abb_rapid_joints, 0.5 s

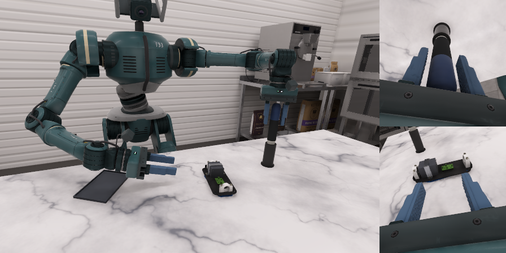R joints 32 30 -47 81 -58 41 -85, 518 -22 70, 26 95 -17, 96 -26 0, 56. L joints 90 58 -87 85 -91 91 -8, 514 359 171, 2 -1 -100, -58 -81 -1, 44. Torso joints 353. Base. Camera 1051 -213 373, -86 40 -31, 41 91 4
T_ROB_R: MoveAbsJ [31.8,30.3,-47.3,81.1,-57.6,41.4,-84.8], vmax, fine, tool0;
T_ROB_R: g_MoveTo 56.4;
T_ROB_L: MoveAbsJ [89.5,57.7,-87.4,84.9,-90.7,90.7,-8.2], vmax, fine, tool0;
T_ROB_L: g_MoveTo 44.1;
Set_torso [352.9];
Set_base [0.0,0.0,0.0];

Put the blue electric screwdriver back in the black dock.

T_ROB_L: MoveAbsJ [90.4,57.6,-86.9,84.6,-90.2,92.0,-8.4], vmax, fine, tool0;
T_ROB_L: g_MoveTo 55.6;
Set_base [0.0,0.2,0.0];
